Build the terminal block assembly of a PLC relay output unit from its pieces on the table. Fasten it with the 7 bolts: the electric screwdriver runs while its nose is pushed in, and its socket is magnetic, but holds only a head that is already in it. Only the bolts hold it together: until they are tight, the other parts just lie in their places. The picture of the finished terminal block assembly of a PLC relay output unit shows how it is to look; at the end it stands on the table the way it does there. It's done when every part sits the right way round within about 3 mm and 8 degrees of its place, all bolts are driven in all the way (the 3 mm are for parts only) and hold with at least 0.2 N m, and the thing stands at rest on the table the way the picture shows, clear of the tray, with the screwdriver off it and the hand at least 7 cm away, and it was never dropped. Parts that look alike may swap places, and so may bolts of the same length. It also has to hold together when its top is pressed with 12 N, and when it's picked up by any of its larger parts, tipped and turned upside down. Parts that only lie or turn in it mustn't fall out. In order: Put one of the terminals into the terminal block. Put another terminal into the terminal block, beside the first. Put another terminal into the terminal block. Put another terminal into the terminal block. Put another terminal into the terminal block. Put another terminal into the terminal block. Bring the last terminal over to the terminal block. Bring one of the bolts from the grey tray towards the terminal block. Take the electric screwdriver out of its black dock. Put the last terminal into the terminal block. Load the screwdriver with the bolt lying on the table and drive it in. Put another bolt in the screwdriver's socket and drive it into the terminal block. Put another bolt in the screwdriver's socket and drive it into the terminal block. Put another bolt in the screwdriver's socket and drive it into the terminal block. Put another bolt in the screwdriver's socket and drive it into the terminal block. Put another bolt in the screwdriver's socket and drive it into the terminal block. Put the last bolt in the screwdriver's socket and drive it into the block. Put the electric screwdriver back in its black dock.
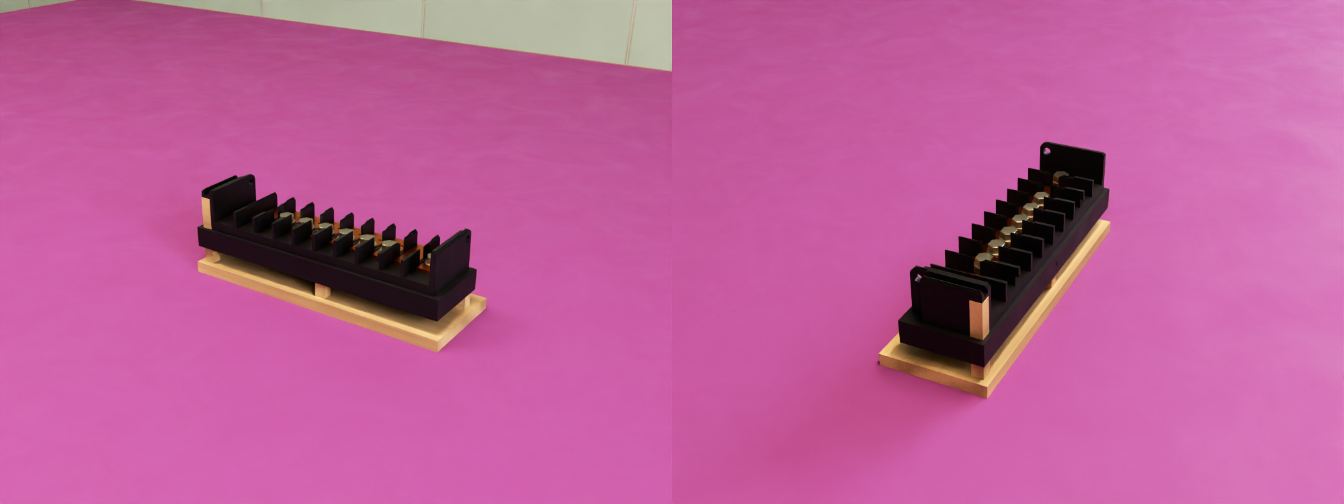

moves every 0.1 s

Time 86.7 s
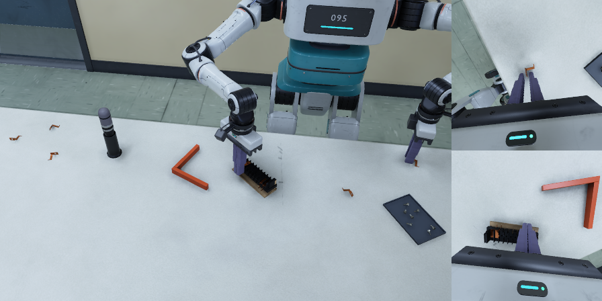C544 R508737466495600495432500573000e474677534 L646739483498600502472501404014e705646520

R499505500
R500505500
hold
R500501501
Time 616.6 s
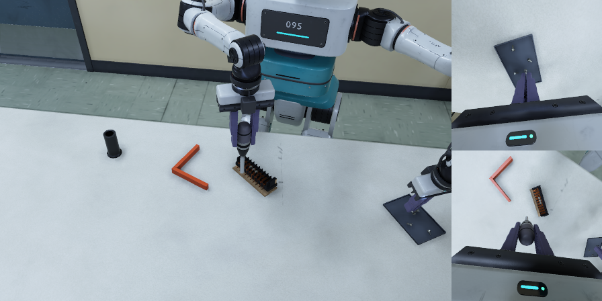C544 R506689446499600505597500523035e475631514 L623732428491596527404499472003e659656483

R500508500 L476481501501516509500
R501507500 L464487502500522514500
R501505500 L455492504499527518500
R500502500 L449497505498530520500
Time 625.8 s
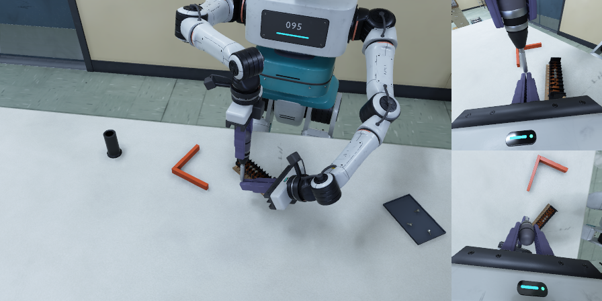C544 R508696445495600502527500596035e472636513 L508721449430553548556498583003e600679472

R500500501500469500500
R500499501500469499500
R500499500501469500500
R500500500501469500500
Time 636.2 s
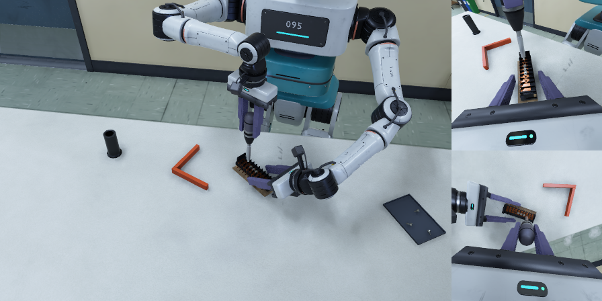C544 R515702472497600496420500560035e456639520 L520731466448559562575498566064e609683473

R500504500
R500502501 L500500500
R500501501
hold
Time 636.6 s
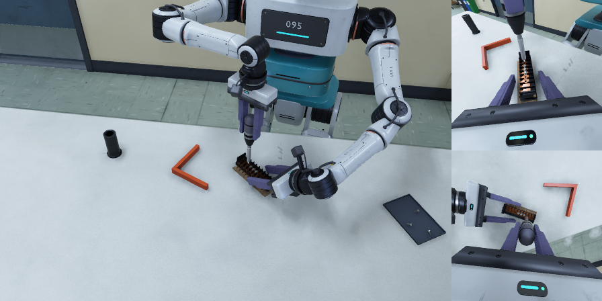C544 R515703472497600496420500560035e456640520 L520731467448559562575498566064e610683473

hold
L500500500500500500460
L500500500500500500460
L500500500500500500460
hold
L500500500500500500460
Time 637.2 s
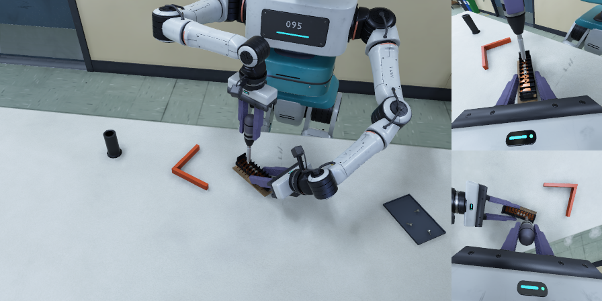C544 R515703472497600496420500560035e456640520 L520731467448559562575498566039e610683473

L500500500500500500490
L500500500500500500490
L500500500500500500490
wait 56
R500500500
hold
R500501499
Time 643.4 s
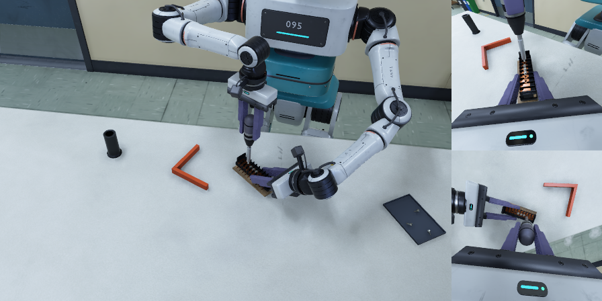C544 R515704472497600496420500560035e456640520 L520731467448559562575498566039e609683473

R500501499
R500501500
R500501500
R499502500
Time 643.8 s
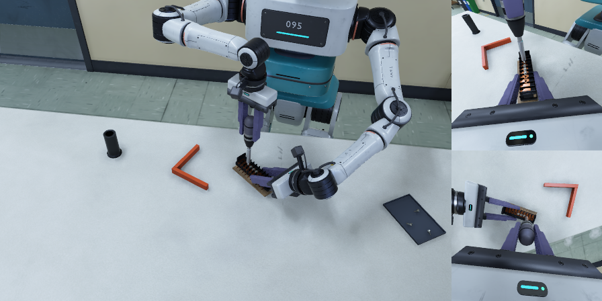C544 R515705472497600496420500560035e456641520 L520731467448559562575498566039e609683473

hold
R500501501
hold
R500500500
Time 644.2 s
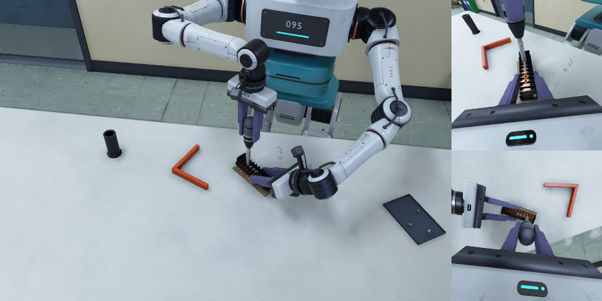C544 R515705472497600496420500560035e455641520 L520731467448559562575498566039e609683473

R500500500
hold
R500500500
R500500499
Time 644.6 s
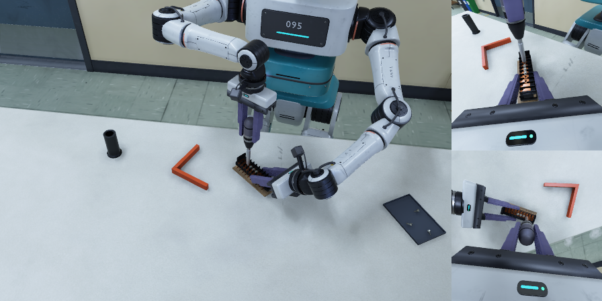C544 R515706472497600496420500560035e455641520 L520731467448559562575498566039e609683473

hold
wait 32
R501500500
hold
R500501500
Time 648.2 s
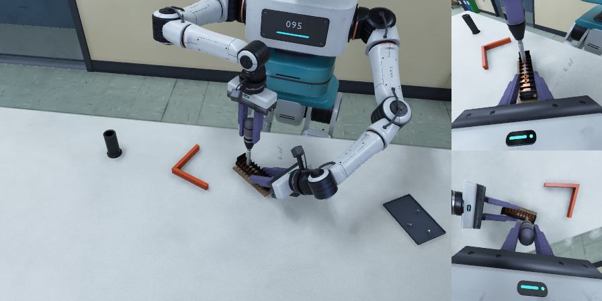C544 R515706472497600496420500560035e455642520 L520731467448559562575498566039e609683473

R500502500
R499501499
R499501498
hold
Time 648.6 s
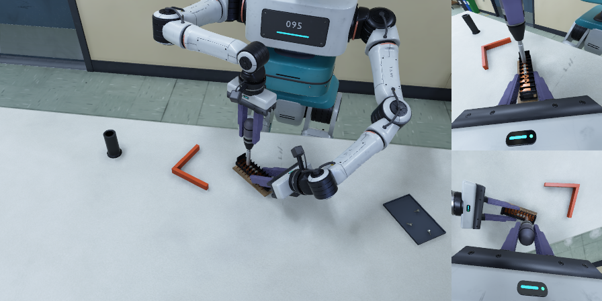C544 R515706471497600497420500560035e456642520 L520731467448559562575498566039e609683473

R501501498
R502501499
R503501501
R502501503
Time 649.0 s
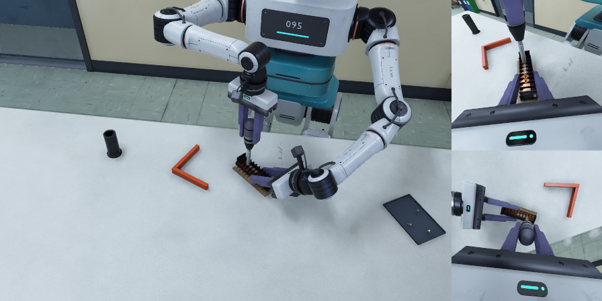C544 R515707471496600497420499560035e456642519 L520731467448559562575498566039e609683473

R501501503
R499501503
R498501502
R498502500
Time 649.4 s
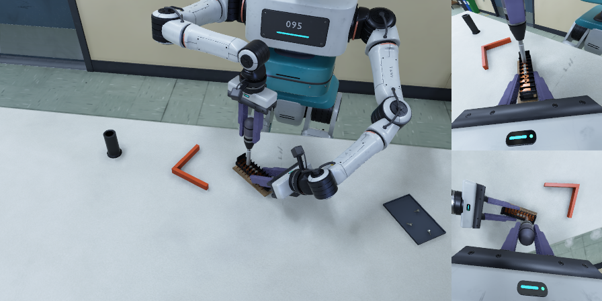C544 R515706472497600495420501560035e455642520 L520731467448559562575498566039e609683473

R498502498
R500502498
hold
R500502500
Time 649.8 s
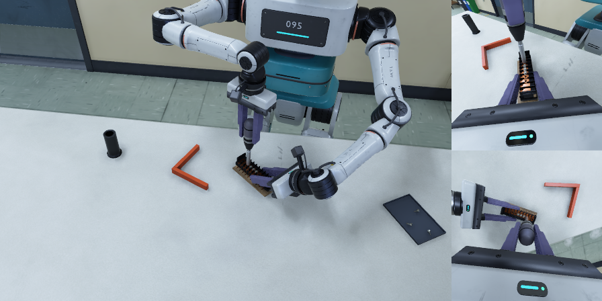C544 R515707472497600497420500560035e455642520 L520731467448559562575498566039e609683473

R500503501
R500504501
R500505500
hold
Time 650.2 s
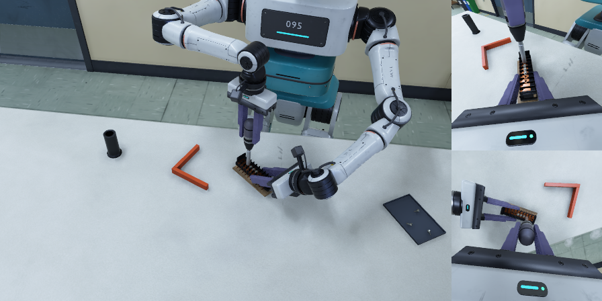C544 R515707472497600496420500560035e455642520 L520731467448559562575498566039e609683473

R500504500
hold
hold
R500504500
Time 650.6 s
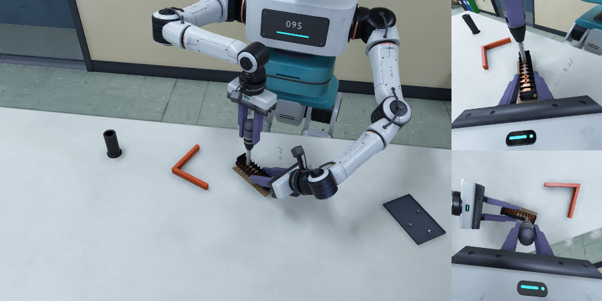C544 R515707472497600496420500560035e455642520 L520731467448559562575498566039e609683473

R499504500
R499504500
R500504500
hold
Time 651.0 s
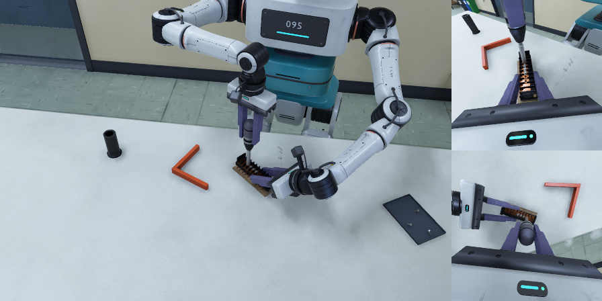C544 R515708472497600496420500560035e455643520 L520731467448559562575498566039e609683473

hold
R500504500
R500505500
hold
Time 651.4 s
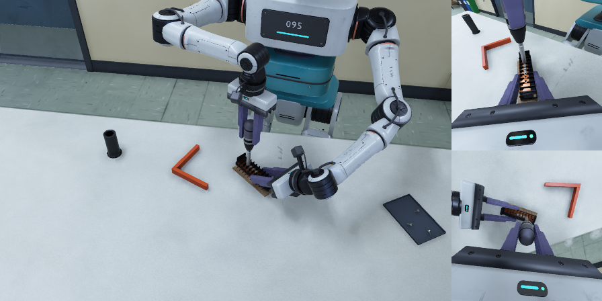C544 R515708472497600496420500560035e455643520 L520731467448559562575498566039e609683473

hold
R500504500
L499501500499500499500
R500505500
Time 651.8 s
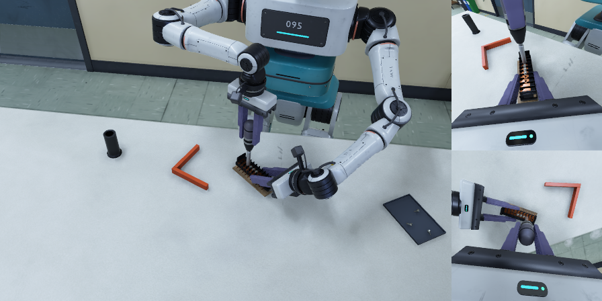C544 R515708472497600496420500560035e455643520 L520731467448559561575498566039e609683473

hold
hold
hold
hold
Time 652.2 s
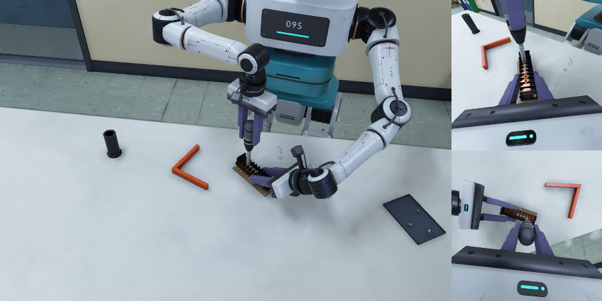C544 R515708472497600496419500559035e455643520 L520731467448559561575498566039e609683473

hold
hold
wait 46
R500503500
R501502500
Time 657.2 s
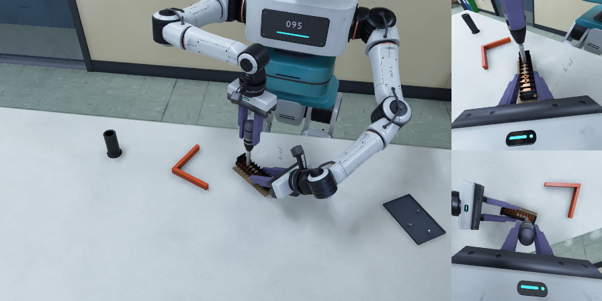C544 R515708472497600496420500560035e455643520 L520731467448559561575498566038e609683473

R501500500
R501498500
R500496499
R500494499
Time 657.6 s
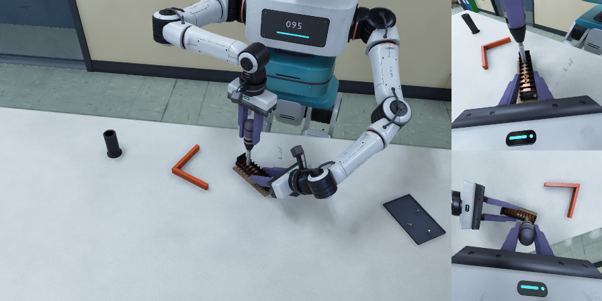C544 R515707472497600497420499560035e455642520 L520731467448559561575498566038e609683473

R500490499
R501488500
R500492501
R499495500
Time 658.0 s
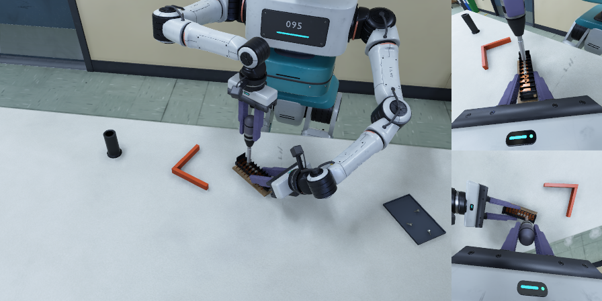C544 R515704472497600496420500560035e456641520 L520731467448559561575498566038e609683473

R499496500 L500501500499500500526
hold
hold
hold
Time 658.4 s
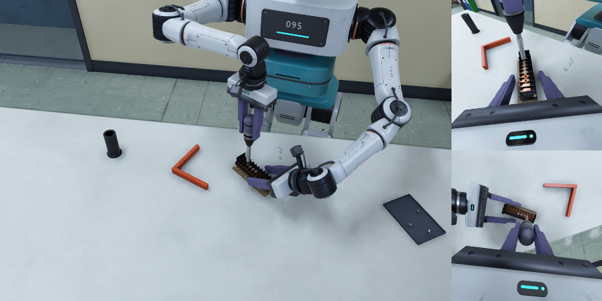C544 R515703472497600496420500560035e456640520 L520732467448560561575498566064e609683473

hold
hold
R501498500 L501499499
R501495500 L503495497
R500491499 L505490495
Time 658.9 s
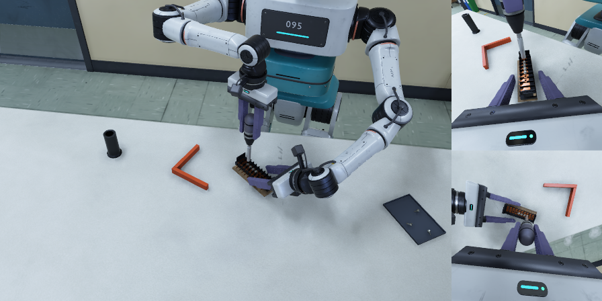C544 R515702472497600496420500560035e456640520 L521731466448560561575498566064e610683473

R499486495 L507484493501500499500
R497482488 L510479491502498497500
R495480481 L515477489503494494500
R494480474 L521478489505490489460
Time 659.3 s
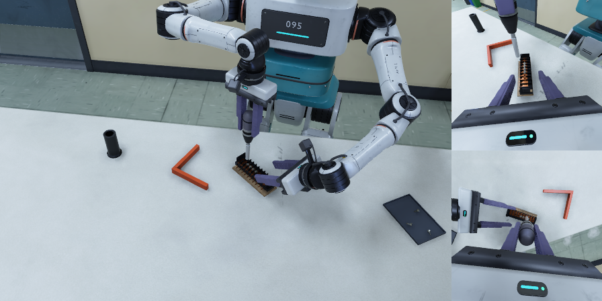C544 R513694465497600497420499560035e459637519 L526721461448562560570491571064e613678471

R493481467 L525483491508485483460
R492483465 L527488493511480479460
R492484468 L530492492512476477500
R493486473 L531494492512475476461
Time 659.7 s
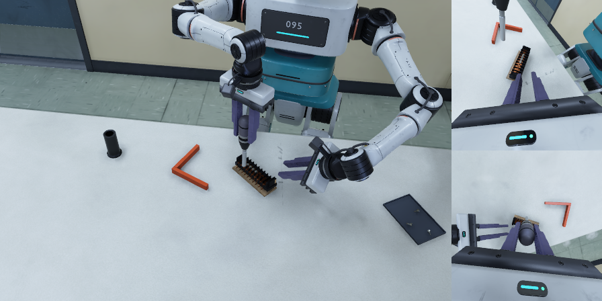C544 R510687451497600497420499560035e470634514 L537716457451569554536460584024e626672471

R495490481 L531495493512474477500
R497494489 L531497493512473477500
R499497495 L533498493512472478500e526483505
L534499493511472479500
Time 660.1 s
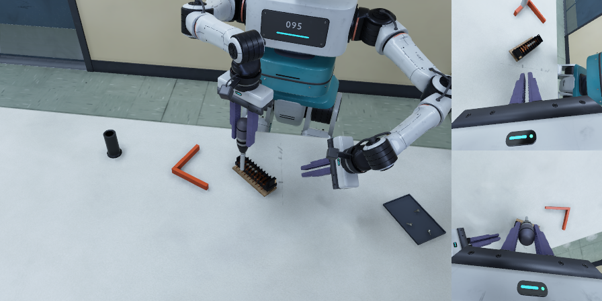C544 R509685446497600497420500560035e477633512 L550716452455576547483441579008e638665473

L533500492511471480500
L532501491511471480500
L533502491511470481500
L532501491510469482500
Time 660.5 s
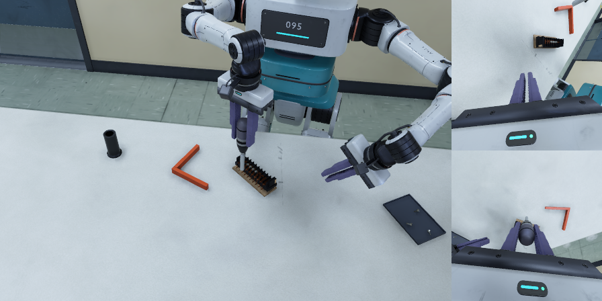C544 R509685446497600496420500560035e477633512 L565717446458582539435442549008e648660477

L532502491509469483500
L533502491509468483500
L534501491509467484500
L534500492508467485500
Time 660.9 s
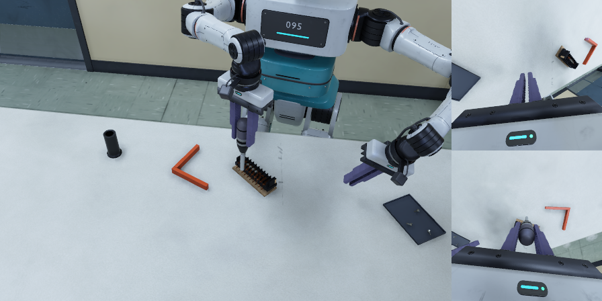C544 R509685446497600496420500560035e477633512 L581719441461587530409459502008e657656482

L533499493508467486500
L533499493508466487500e517491514
L533499493507466488500
L534500493507466489500
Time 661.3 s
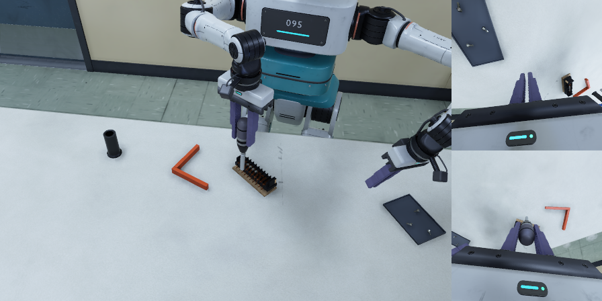C544 R509685446497600496420500560035e476632512 L598719437465591521416478451008e665653489

L534501492506465490500
L534500491506464491500
L533500492506464492500
L532502492505464493500
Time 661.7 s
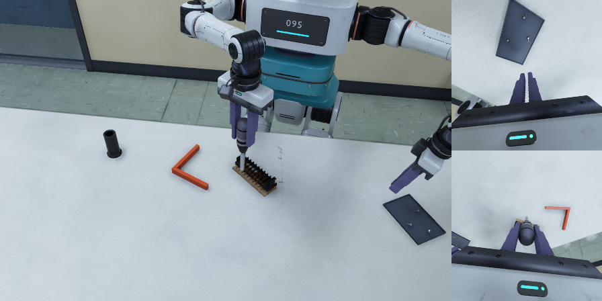C544 R509685446497600496420500560035e476632512 L615719434468594510453493412008e671652495

L531504492504464494500
L530506492504465495500
L527508492504468496500
L523511493503473497500
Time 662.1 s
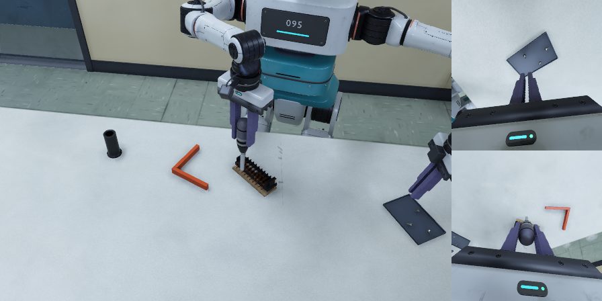C544 R509685446497600496420500560035e476632512 L629722432471596500503501400008e676653501

L517513495502481498500
L511512497501488499500
L505511499
L502509501500499500500
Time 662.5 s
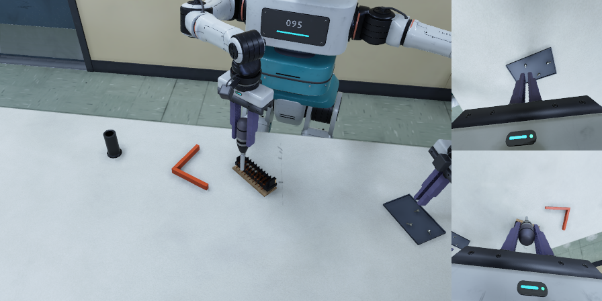C544 R509685446497600496420500560035e476632512 L633728432473596497518502402008e677654503

L500505501
hold
hold
L500500500
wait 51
L500502501
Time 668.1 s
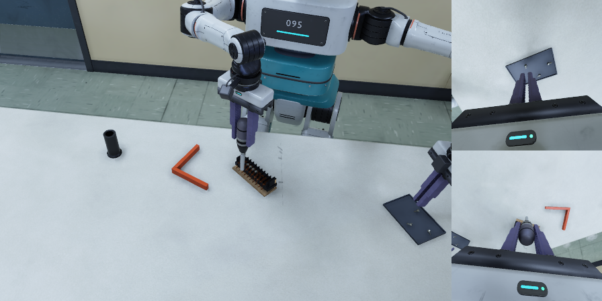C544 R509685446497600496420500560035e476632512 L633729432473596497518502402008e677654503

L500504502500501500500
L501509502500502500500
L501512501500502500500
L499513500500502500500
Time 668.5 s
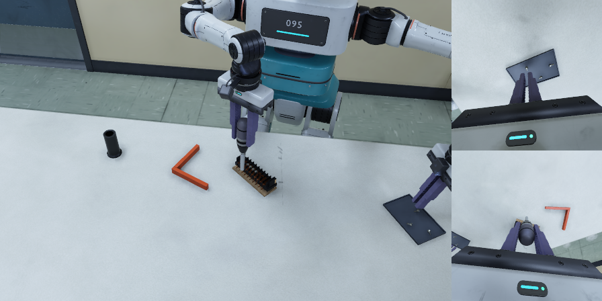C544 R509685446497600496420500560035e476632512 L634732432473596498516502401008e677655503

L498513500500502500500
L498512500
L499509500
L499507500499500500500
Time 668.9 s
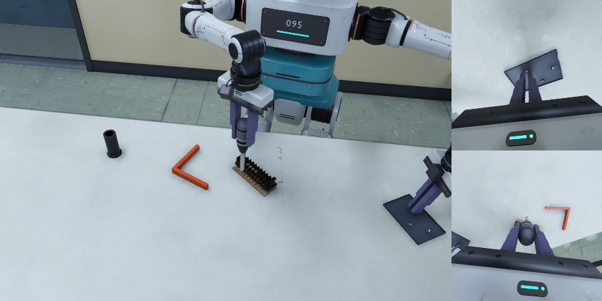C544 R509685446497600496420500560035e476632512 L633737432473596498514502401008e676656502

L499505500
L500503500
L499502499
hold
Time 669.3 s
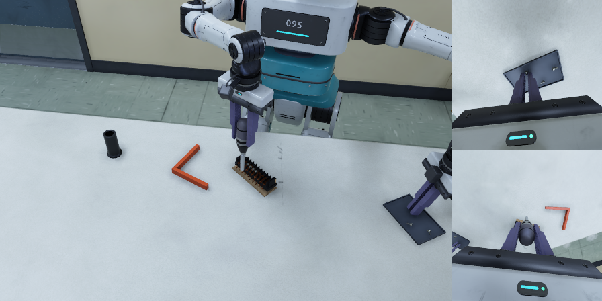C544 R509685446497600496420500560035e476632512 L632739432473596498514502401008e676656502

hold
L500500500500500500492
hold
hold
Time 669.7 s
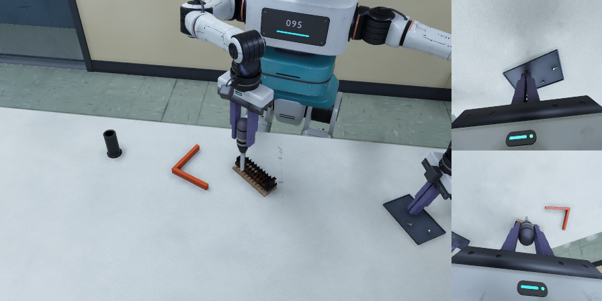C544 R509685446497600496420500560035e476632512 L632739432473596498514502401003e676656502

hold
hold
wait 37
R500500500 L500499500
R500501501 L501496499
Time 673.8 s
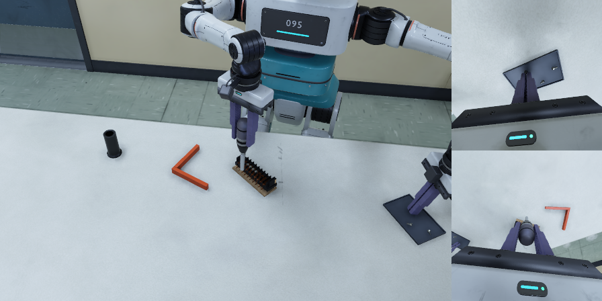C544 R509685446497600496420500560035e476632512 L632739432473596498514502401003e676656502

R500503502 L502491499500501500500
R500507501 L501484501500502500500
R500509500 L498479502500504501500
R500509500 L491479502499511502500
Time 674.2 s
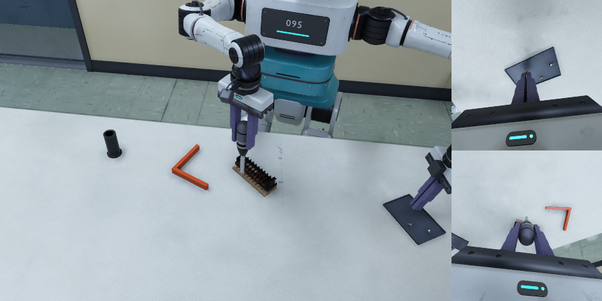C544 R509688447497600496420500560035e475634512 L632733432472596498511501401003e677655503

R500507500 L483482502498518503500
R500506500 L473489502497526504500
R501505500 L466495501495532506500
R501503500 L463499502494535507500
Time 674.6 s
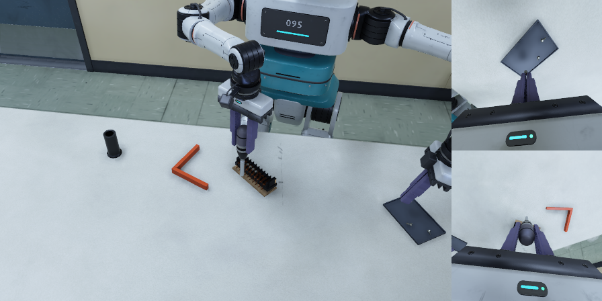C544 R509692447497600496420500560035e474636512 L620727431467594505473496404003e673655498

L462500503493536508500
L460502503492536510500e484501482
L460503504491535511500
L461500503490535511500
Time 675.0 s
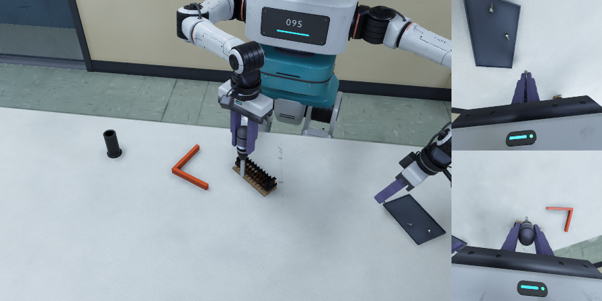C544 R509692447497600496420500560035e473635512 L601728432459590515428479434003e666656490

L461498502490535512500
L461498502489534513500
L461499503488533514500
L461499504487533515500
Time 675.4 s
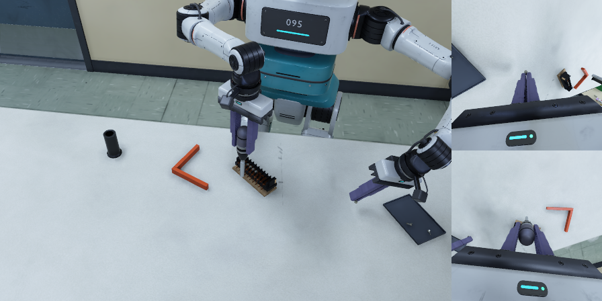C544 R509692447497600496420500560035e473636512 L581726433453585524412456483003e657660483

L460500504487532516500
L460500503486531516500
L461498502485531517500
L461497502485530518500
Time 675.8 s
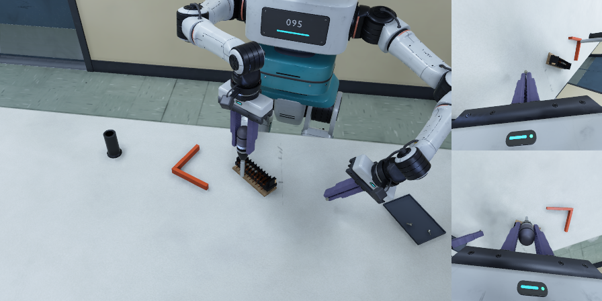C544 R509692447497600496420500560035e473635512 L562725435447578532430438535003e647665477

L462498502484529519500
L463498502483528519500
L463497502483528520500
L461498503482527521500
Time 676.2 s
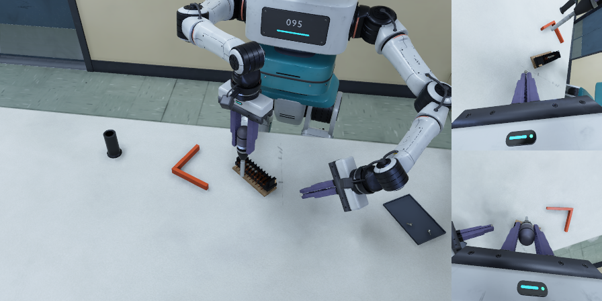C544 R509692447497600496420500560035e473635512 L545723438440570539474437573003e634671473

L461498504482526521500
L461498504481525522500
L461499503481524523500
L460500502481522523500
